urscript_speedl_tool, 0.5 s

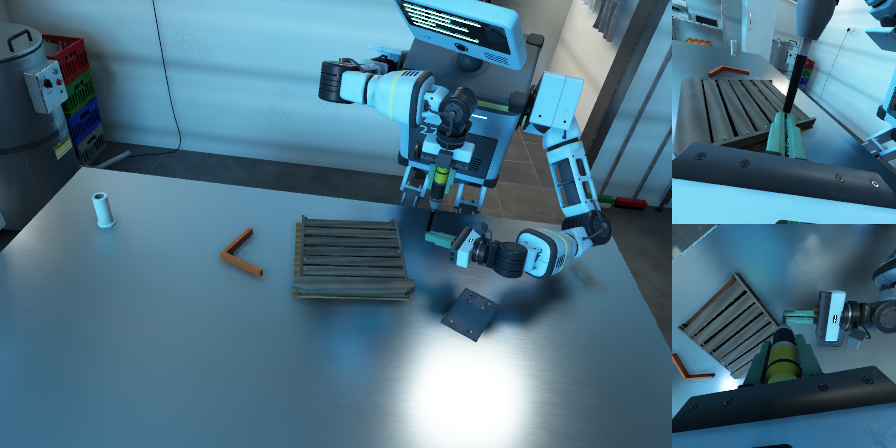R 300 666 1000, 0 100 1, 93 0 -36, 32. L 310 823 996, -83 15 54, 54 0 84, 2. Base. Camera 937, 5 63 78, 100 -7 0

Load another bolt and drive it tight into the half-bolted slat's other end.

speedl(in_tool([0.001, 0.002, 0.015, 0.00, 0.00, 0.00]), a=5) # right
rq_move(221) # right
speedl(in_tool([0.000, 0.000, 0.000, 0.00, 0.00, 0.00]), a=5) # left
rq_move(248) # left
set_base([0.000, 0.000, 0.000])
